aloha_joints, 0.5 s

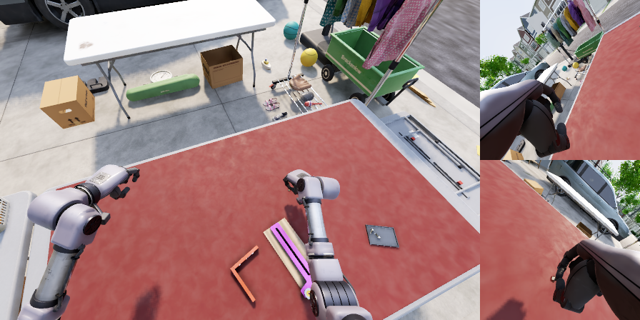R joints 21 0 74 19 -62 -31, 587 -224 819, 0 0 -100, 89 46 0, 0, tips 15 38 108, 21 50 110, 5 44 65, -12 42 58, -28 39 53. L joints 0 38 122 38 -64 -1, 509 359 1028, 26 0 -97, -91 35 -24, 9, tips 16 -29 108, 22 -63 110, 5 -43 74, -11 -40 66, -27 -37 59. Torso joints 528. Base. Head 0 58. Camera 229 0 1627, 53 0 -85, 0 -100 0
[0.002, 0.662, 2.124, 0.663, -1.111, -0.020, 0.10, 0.016, -0.029, 0.108, 0.022, -0.063, 0.110, 0.005, -0.043, 0.074, -0.011, -0.040, 0.066, -0.027, -0.037, 0.059, 0.360, 0.008, 1.289, 0.326, -1.085, -0.548, 0.00, 0.015, 0.038, 0.108, 0.021, 0.050, 0.110, 0.005, 0.044, 0.065, -0.012, 0.042, 0.058, -0.028, 0.039, 0.053, 0.528, 0.000, 0.000, 0.000, -0.001, 1.012]

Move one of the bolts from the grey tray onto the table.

[-0.003, 0.649, 2.131, 0.653, -1.116, -0.020, 0.09, 0.016, -0.030, 0.108, 0.023, -0.063, 0.110, 0.005, -0.044, 0.074, -0.011, -0.040, 0.066, -0.027, -0.037, 0.059, 0.353, 0.016, 1.298, 0.331, -1.090, -0.549, 0.00, 0.017, 0.043, 0.107, 0.021, 0.045, 0.107, 0.005, 0.044, 0.068, -0.012, 0.041, 0.060, -0.028, 0.039, 0.054, 0.528, 0.031, 0.043, 0.107, 0.001, 1.012]
